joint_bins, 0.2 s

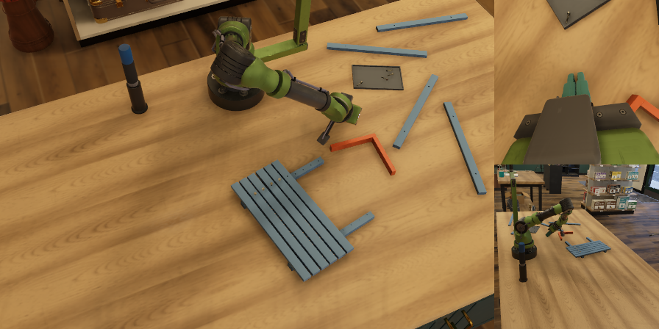R joints 27 58 63 123 -30 44 -102, 219 244 18, -43 47 -77, 74 68 0, 6. Camera 1026 -385 1171, -53 22 -82, 38 92 -1

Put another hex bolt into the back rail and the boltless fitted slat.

130 125 132 129 130 131 128 18
